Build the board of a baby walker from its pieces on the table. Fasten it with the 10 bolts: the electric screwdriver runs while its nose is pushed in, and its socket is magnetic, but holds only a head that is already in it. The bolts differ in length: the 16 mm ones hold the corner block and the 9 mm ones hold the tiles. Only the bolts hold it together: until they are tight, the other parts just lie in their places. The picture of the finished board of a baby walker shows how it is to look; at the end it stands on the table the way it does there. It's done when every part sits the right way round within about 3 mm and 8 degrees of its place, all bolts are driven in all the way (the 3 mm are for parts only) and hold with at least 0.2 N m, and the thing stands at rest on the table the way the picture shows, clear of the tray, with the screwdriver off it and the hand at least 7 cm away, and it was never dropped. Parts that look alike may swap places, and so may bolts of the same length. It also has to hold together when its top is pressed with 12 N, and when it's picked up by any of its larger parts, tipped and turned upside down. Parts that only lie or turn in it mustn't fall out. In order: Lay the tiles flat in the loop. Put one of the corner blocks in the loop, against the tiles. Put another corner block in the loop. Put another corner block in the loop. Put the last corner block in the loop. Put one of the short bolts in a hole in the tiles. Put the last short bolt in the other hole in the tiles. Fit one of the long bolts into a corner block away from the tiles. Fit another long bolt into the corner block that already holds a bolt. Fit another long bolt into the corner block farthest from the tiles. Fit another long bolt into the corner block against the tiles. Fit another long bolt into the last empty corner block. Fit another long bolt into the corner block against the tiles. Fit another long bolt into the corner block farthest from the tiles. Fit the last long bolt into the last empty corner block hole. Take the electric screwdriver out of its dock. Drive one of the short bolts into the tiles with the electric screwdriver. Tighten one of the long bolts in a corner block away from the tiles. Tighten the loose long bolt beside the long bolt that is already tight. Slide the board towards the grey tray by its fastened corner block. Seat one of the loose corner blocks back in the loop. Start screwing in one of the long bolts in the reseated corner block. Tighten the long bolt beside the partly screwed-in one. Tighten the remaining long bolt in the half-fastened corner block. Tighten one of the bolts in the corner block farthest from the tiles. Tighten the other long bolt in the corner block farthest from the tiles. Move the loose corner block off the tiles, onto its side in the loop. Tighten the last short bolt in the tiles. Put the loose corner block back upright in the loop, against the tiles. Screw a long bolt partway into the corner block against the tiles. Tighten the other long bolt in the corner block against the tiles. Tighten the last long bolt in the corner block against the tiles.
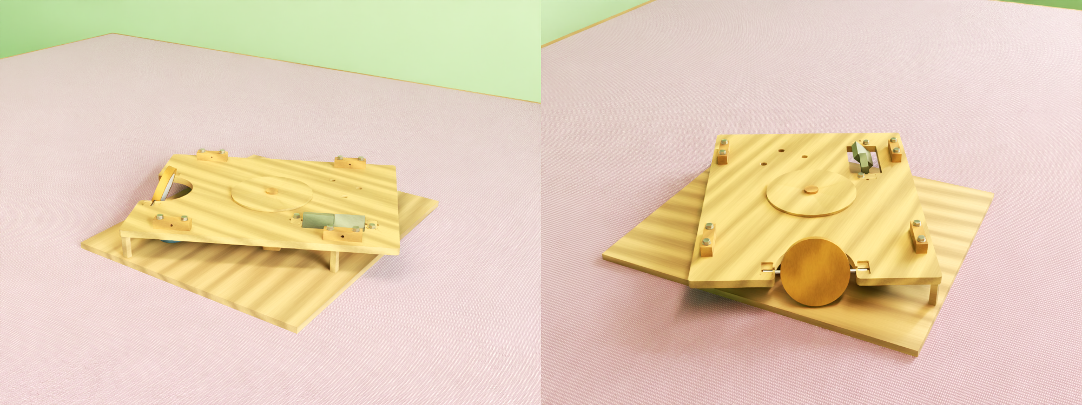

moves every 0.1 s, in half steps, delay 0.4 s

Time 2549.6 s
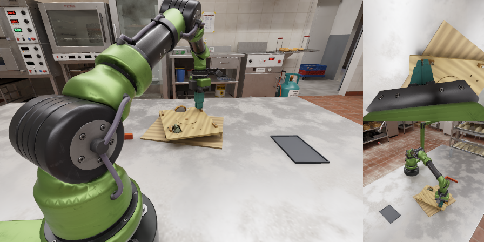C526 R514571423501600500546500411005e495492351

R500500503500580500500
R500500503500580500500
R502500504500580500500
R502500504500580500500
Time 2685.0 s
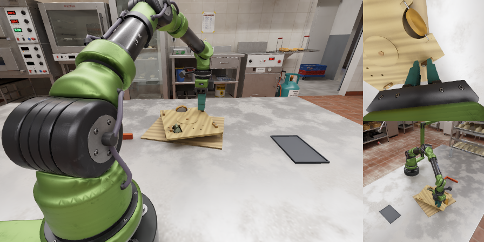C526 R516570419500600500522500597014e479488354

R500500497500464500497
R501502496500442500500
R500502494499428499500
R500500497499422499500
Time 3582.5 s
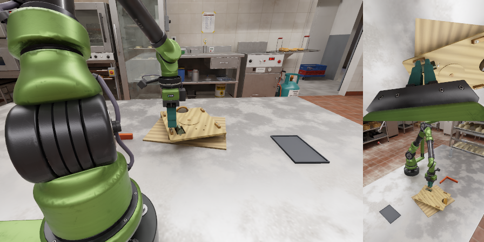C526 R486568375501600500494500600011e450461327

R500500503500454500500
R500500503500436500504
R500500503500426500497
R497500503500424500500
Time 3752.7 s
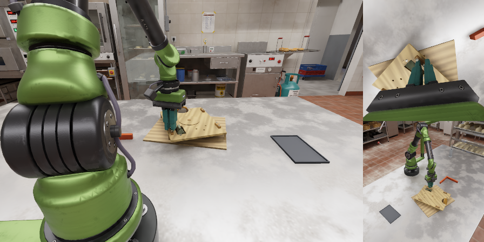C526 R485571374500600499406501534011e460459325

R500500500499464499500
R500500500500466500500
R500500500500466500500
R500500500500466500500
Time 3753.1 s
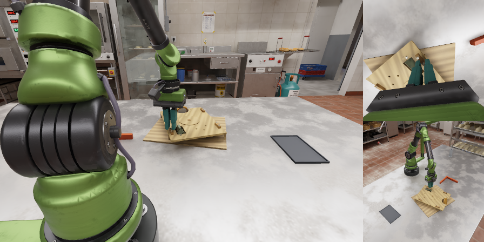C526 R485571375500600500402500518011e461459325

R500500500500466500500
R500500500500466500500
R500500500500466500500
R500500500500466500500
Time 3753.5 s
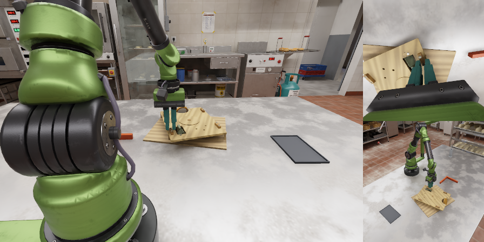C526 R485571375500600500400500492011e462459324

R500500500500466500500
R500500500500466500500
R500500500500466500500
R500500500500466500500
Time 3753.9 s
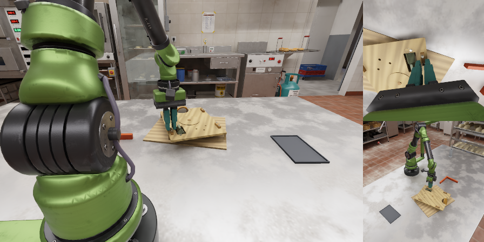C526 R485571375500600500406500467011e464458324

R499500499500466500500
R501500499500472500500
R500500500500480500500
hold
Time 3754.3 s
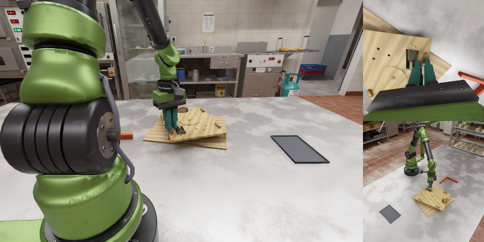C526 R485571375500600500417500444011e465458324

R500498500
hold
hold
hold
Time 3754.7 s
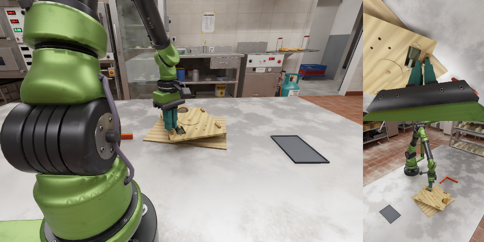C526 R485571375500600500430500428011e466458323

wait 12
R499502499
R499504499
hold
hold
hold
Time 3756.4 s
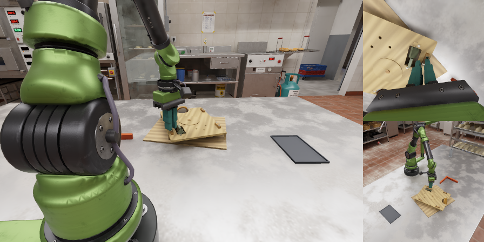C526 R485571375500600500431500428011e466458323

hold
hold
hold
hold
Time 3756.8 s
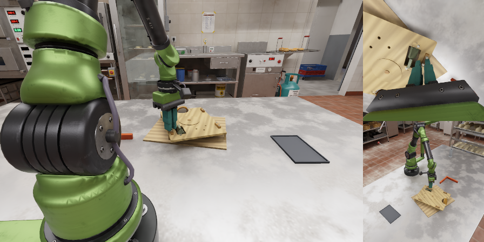C526 R485571375500600500431500428011e466458323

hold
hold
hold
hold
hold
hold
hold
R503498500
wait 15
R500500500500500500489
hold
hold
hold
hold
hold
hold
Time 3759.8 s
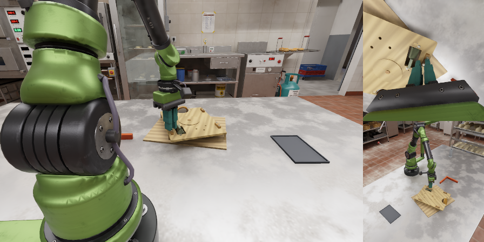C526 R485571375500600500431500428011e466458323

hold
hold
R500500500500500500500
hold
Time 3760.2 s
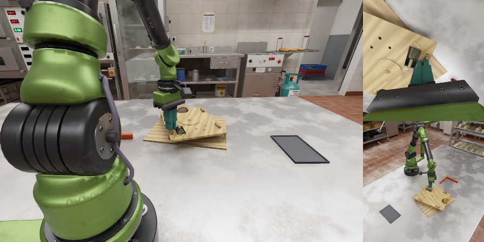C526 R485571375500600500431500428005e466458323

hold
hold
R500502500
R499504499
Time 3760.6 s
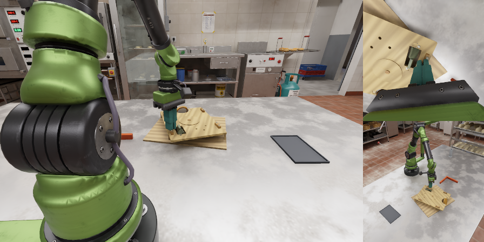C526 R485571375500600500431500428005e466458323

R499506499
R497510497
R497512497
R497514497
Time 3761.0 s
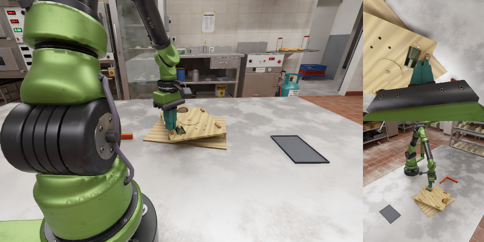C526 R485571375500600500431500428005e466458323

R497516497
R497518497
hold
R497520497
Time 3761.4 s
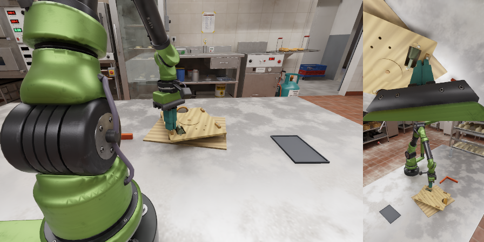C526 R485571375501600500431501428005e466458323

hold
hold
hold
hold
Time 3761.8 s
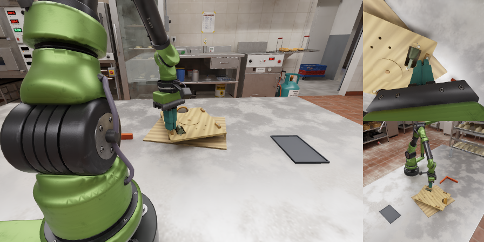C526 R485571375501600500431501428005e466458323

hold
R497522497
R497524497
R497526497
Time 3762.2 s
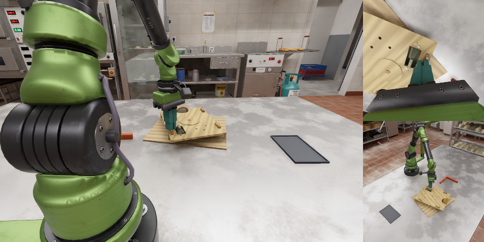C526 R485571375501600500431501428005e466458323

hold
R497528497
hold
hold
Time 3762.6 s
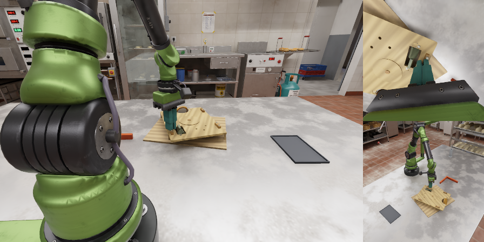C526 R485571375501600500431501428005e466458323

hold
hold
R497528497499502501500
R497528497499512501500
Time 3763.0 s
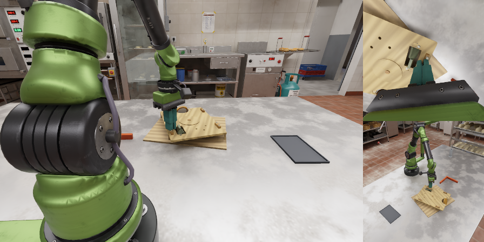C526 R485571375500600500431500428005e466458323

R498528496499524501500
R498528496500530500500
R498528496499530499500
R498528496497530500500
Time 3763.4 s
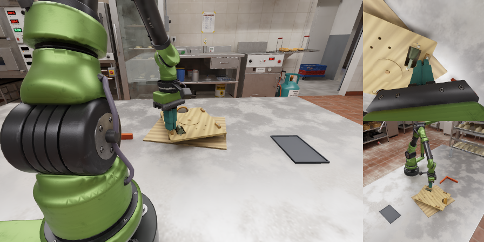C526 R485571375500600500431500428005e466458323

R498528496497530500500
R498528496499530501500
R500528494500530500500
R498528496499530499500e488510522
